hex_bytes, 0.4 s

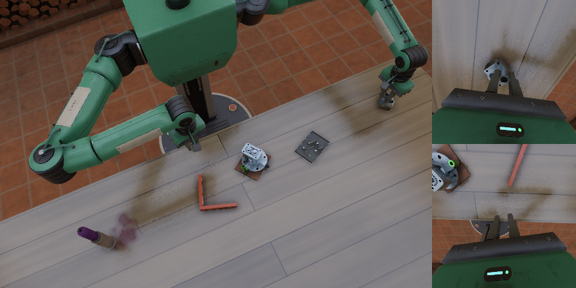R -167 917 475, 0 100 0, -82 0 -57, 18. L 568 1025 708, 0 100 0, -47 0 88, 21. Camera 1062, -8 88 46, 100 9 0

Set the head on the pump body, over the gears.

800800800800800800D6B88B8115948107F5756FFF
